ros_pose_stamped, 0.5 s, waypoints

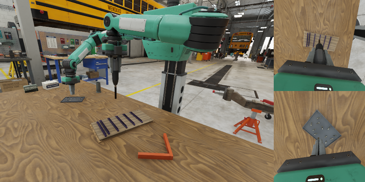R 527 -492 826, 5 3 -100, -98 -20 -5, 2. L 484 -62 1049, 0 0 -100, -96 28 0, 30. Base. Camera 887 406 1155, -74 -59 -33, -64 77 4
right_pose: {position: {x: 0.5274, y: -0.4915, z: 0.8258}, orientation: {x: -0.774, y: 0.632, z: -0.008, w: 0.027}}
right_gripper: {position: 0.0017}
left_pose: {position: {x: 0.4838, y: -0.0621, z: 1.0490}, orientation: {x: -0.599, y: 0.800, z: 0.000, w: 0.002}}
left_gripper: {position: 0.0299}
base: {forward: 0.0000, left: 0.0000, turn_left: 0.000}

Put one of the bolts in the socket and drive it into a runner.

right_pose: {position: {x: 0.5239, y: -0.4307, z: 0.8307}, orientation: {x: -0.961, y: 0.249, z: 0.017, w: 0.122}}
right_gripper: {position: 0.0004}
left_pose: {position: {x: 0.4838, y: -0.0618, z: 1.0501}, orientation: {x: -0.599, y: 0.800, z: 0.000, w: 0.002}}
left_gripper: {position: 0.0198}
base: {forward: 0.0000, left: 0.0001, turn_left: 0.000}
